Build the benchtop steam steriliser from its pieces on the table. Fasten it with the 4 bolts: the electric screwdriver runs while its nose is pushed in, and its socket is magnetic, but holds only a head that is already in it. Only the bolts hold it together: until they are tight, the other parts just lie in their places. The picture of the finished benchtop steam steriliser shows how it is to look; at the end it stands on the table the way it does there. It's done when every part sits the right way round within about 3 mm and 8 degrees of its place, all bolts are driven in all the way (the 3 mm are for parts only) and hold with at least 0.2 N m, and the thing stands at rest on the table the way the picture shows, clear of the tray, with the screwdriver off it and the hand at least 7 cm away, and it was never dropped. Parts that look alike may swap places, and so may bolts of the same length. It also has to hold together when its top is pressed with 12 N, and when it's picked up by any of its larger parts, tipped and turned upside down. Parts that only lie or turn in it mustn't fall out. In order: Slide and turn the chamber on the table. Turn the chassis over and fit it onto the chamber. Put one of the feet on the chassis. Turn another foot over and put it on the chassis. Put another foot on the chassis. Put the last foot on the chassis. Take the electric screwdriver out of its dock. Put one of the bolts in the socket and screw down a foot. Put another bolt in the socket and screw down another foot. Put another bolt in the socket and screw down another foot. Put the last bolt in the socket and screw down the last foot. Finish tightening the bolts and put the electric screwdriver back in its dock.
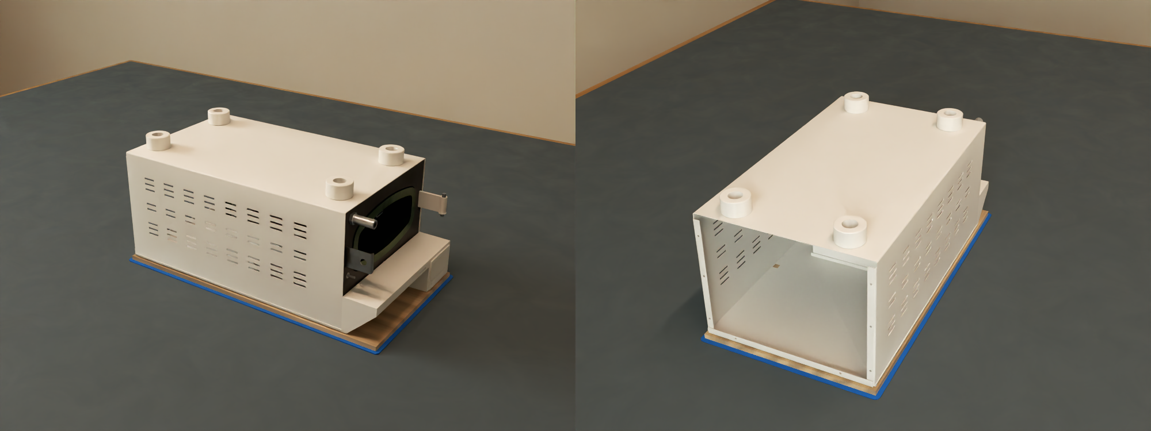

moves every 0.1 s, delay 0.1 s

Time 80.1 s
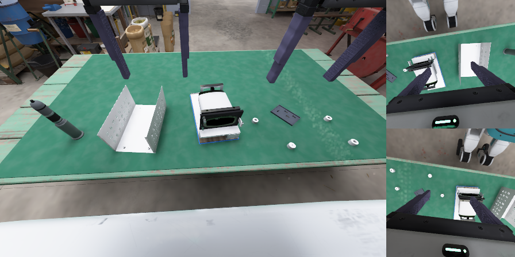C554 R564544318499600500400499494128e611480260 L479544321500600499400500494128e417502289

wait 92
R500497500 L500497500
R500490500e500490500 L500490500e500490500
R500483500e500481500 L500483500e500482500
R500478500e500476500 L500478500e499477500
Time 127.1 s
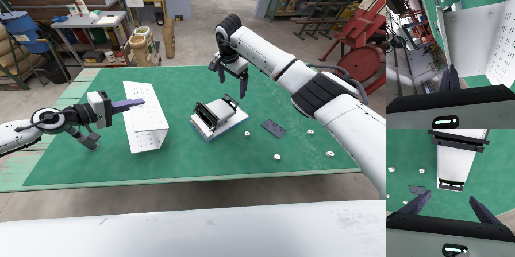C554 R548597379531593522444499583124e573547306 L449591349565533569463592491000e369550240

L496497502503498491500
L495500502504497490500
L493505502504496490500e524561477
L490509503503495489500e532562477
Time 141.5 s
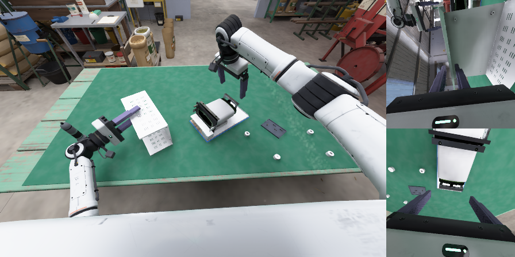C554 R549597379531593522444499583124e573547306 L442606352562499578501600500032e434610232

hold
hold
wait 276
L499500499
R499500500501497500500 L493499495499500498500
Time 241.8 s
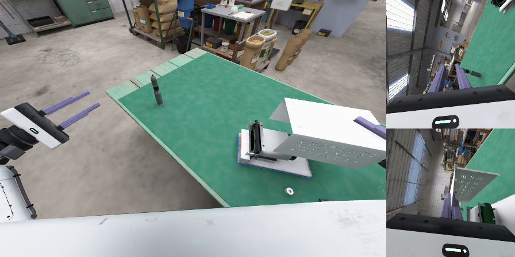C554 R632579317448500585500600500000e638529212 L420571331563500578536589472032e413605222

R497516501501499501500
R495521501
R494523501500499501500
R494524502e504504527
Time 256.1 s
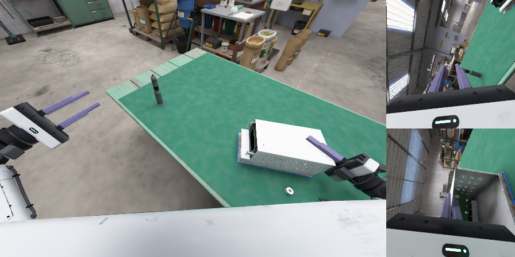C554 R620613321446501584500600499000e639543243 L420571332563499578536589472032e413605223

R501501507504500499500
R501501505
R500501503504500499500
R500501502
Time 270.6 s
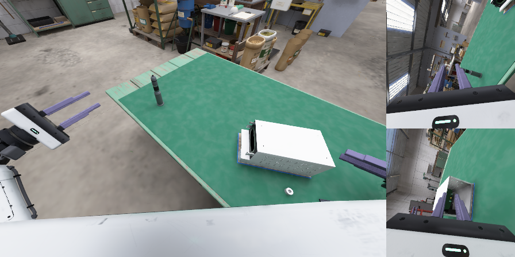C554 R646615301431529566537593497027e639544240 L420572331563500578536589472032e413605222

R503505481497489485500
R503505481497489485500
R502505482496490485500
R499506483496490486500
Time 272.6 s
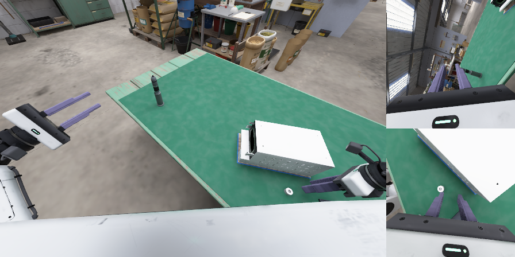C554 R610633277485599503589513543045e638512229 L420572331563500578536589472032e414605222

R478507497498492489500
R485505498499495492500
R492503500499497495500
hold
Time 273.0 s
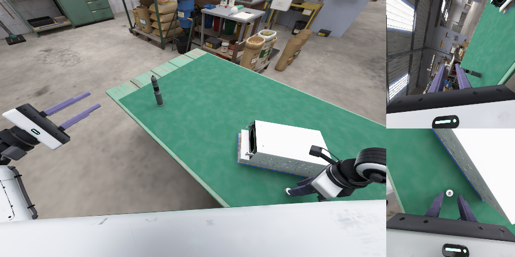C554 R601636275499600500585501552045e640520233 L420572331563500578536589472032e413605222

hold
hold
hold
hold
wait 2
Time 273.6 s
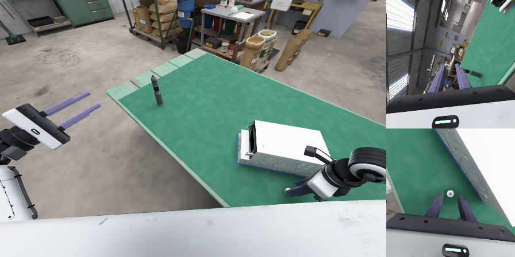C554 R601636275500600499585500553045e640521233 L420572331563500578536589472032e413605222

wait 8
R500503499
R500510498
R500515499
R501516500
R501514500
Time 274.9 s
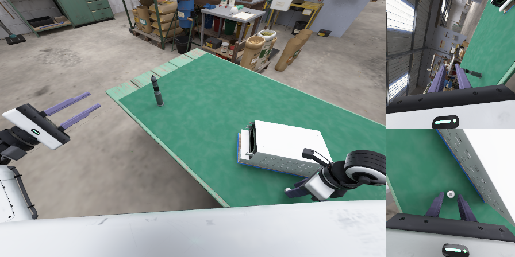C554 R601641275500600499585500553045e640525235 L420572331563500578536589472032e413605222

R500512500
R500508500
hold
hold
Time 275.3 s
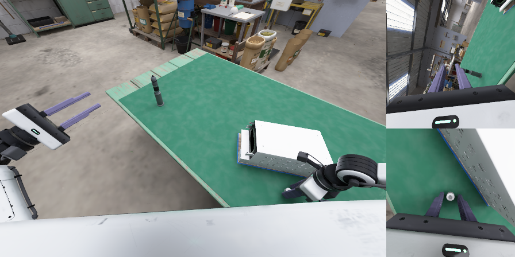C554 R601645275500600499585500553045e640528235 L420572331563500578536589472032e413605222

R500500500
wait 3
R500500500500500500460
R500500500500500500460
R500500500500500500460
R500500500500500500466
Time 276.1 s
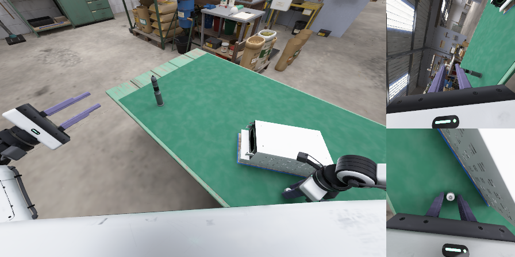C554 R601646275500600499585500553025e640528236 L420572331563500578536589472032e413605222

hold
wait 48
R500497500
R500487501
R501475503500503500500
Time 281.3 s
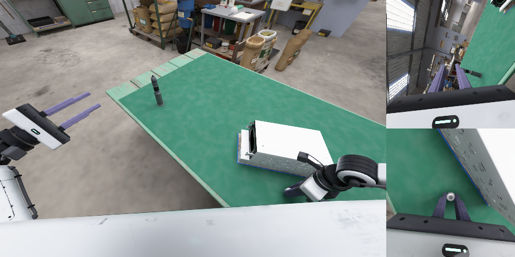C554 R601643275500600499585500553025e640526235 L420572331563500578536589472032e413605222

R503465505500508500500
R505458508500511500500
R505455508500514500500
R506455509499515500500e493477481
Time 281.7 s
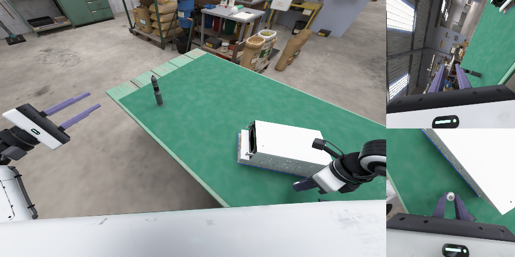C554 R603625278501600500592500538025e638513229 L420572331563500578536589472032e414605222

R511457513499516500500
R516462519500517500500
R521470527500517500500
R524479534500516500500
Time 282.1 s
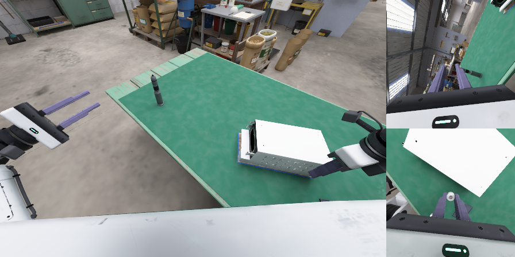C554 R609607287501600499599500514025e636508225 L420571332563500578536589472032e413605223

R526490538500514500500
R527498540500513500500
R528502541500513500500
R528503540501512499500
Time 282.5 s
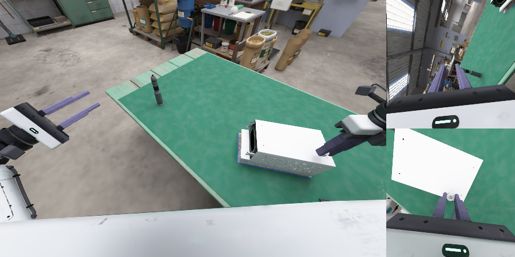C554 R620605304499600499600501493025e640521233 L420571331563500578536589472032e413605222

R527502537501511498500
R525501532500509499500
R519501523500507499500e496530519
R512501515500505498500
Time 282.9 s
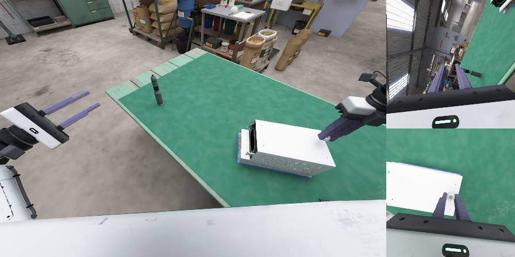C554 R630606318498600498598501479025e639540243 L420572331563500578536589472032e413605222

R505500508501502498500
hold
R501500500
hold
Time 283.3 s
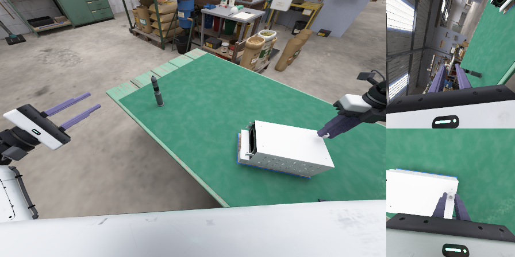C554 R632607320500600499597500477025e639542245 L420573331563500578536589472032e414605222

hold
hold
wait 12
R501503503
R502507508
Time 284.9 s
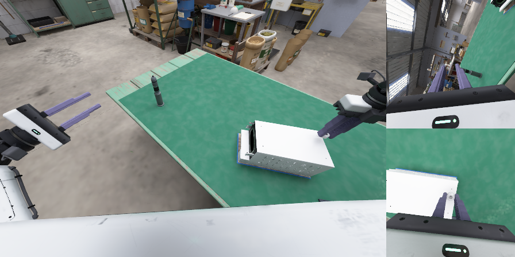C554 R632607320500600499597500477025e639543245 L420572332563500578536589472032e414605222

R503509509
R503509507
R502508505
R501506503
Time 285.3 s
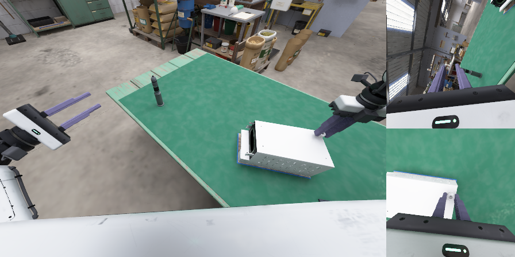C554 R633611323500600499597500477025e637547249 L420572331563500578536589472032e414605222

R500505501
R500504500
hold
R500501500
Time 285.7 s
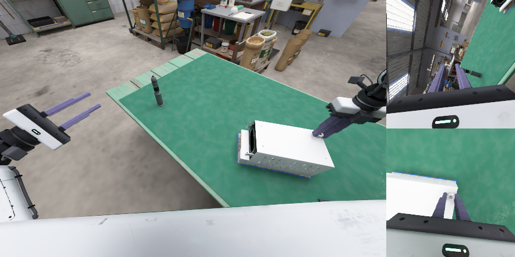C554 R633613324500600499597500477025e637548249 L420572331563500578536589472032e414605222

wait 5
R500500500500500500515
R500500500500500500512
hold
hold
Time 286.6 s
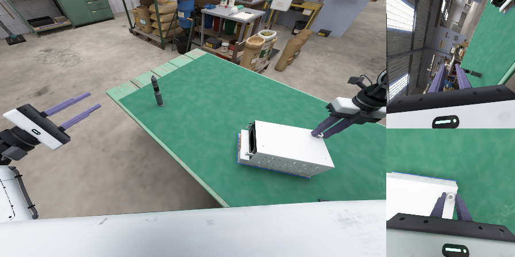C554 R633613324500600499597500477038e637548249 L420572331563500578536589472032e414605222

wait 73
R500499500
R499491499
R496483497
R484483493500498500500
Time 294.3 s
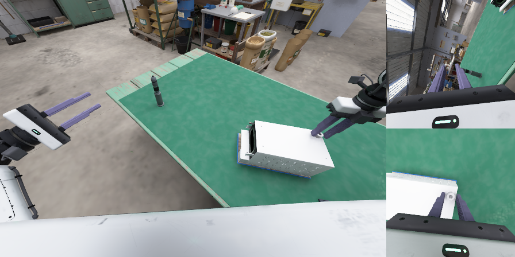C554 R633610323500600499597500477037e637546248 L420572331563500578536589472032e414605222

R470487488500497500500
R461492484500496500500
R457495483499496501500
R456498484499496501500
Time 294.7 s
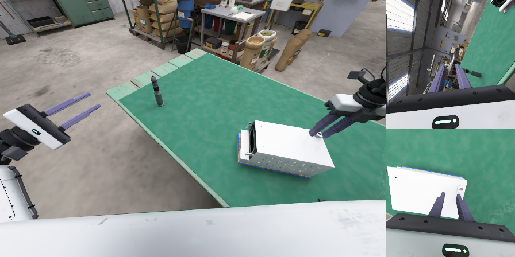C554 R619605318501600500598499482037e639542245 L420572332563500578536589472032e414605222

R456501484500496501500
R456501484500495501500
R456501484499495501508
R455502485499495501500
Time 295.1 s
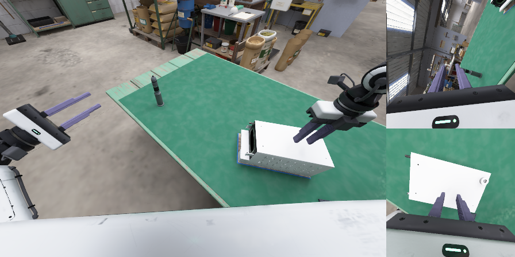C554 R600605310501600500599499489037e638545247 L420572332563500578536589472032e414605222

R454503484500495501500
R455501484500496500500
R455500483499496500500e487522524
R455501484499495501500e487514526
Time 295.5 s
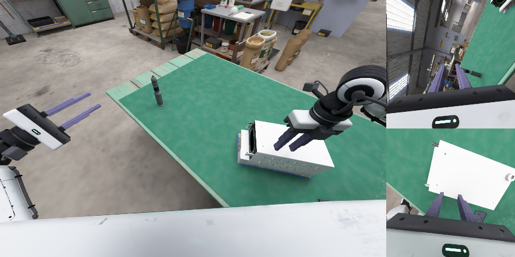C554 R580606303501600500600499496045e633555255 L420572332563500578536589472032e414605222

R456502484500495501500e487508528
R459502485500496501500e485505529
R462502487499496501500e484503529
R471502490499497501500e486499524
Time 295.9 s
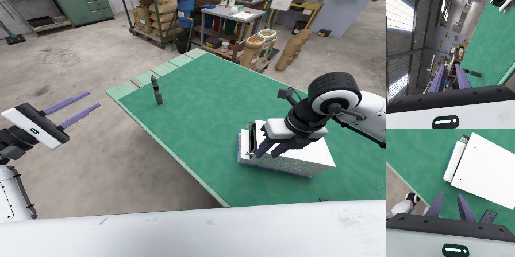C554 R561605296501600500600499503045e626557268 L420571331563500578536589472032e413605222

R480501493500498501500e491497516
R489500496
hold
R500501499499499500500
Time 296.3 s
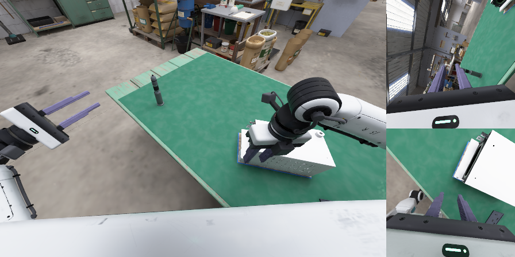C554 R554606293500600500600500506045e624556273 L420571331563500578536589472032e413605222

hold
R500500500500500500500
hold
hold
L501500501 B500500496
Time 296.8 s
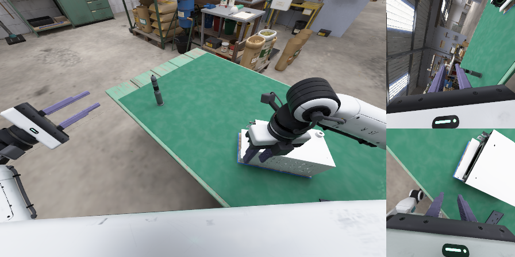C554 R554606293501600499600499506045e624556273 L420571331563500578536589472032e413605222

R503500498500501500500 L504500503500501500500 B500500488
R507500496500503500500 L510500507500503500500 B500500476
R511500493500504500500 L517500511500504500500 B500500465
R513500492500504500500 L520500512500504500500 B500500455
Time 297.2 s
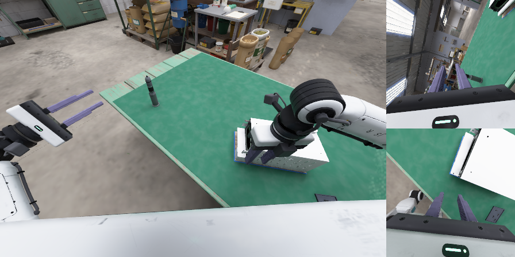C554 R557606291501600499600499503045e626555269 L424571334566500575535589470032e413605225

R512500491500504500500 L519499511500504500500 B500500447
R511500491500504500500 L518500511500504500500 B500500439
R510500493500504500500 L516500510500504500500 B500500433
R508500494500504500500 L514500508500503500500 B500500428
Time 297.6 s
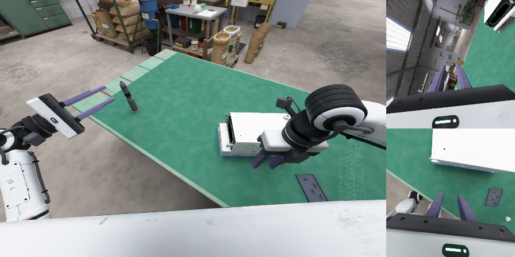C554 R562606288501600499600499496045e631551263 L432571339571499571533589468032e413604231

R507500494 L511500506500502500500e504499508 B500500425
R505500496499502500500 L509500504500502500500 B500500423
R503500499 L506500502 B500500424
B500500426
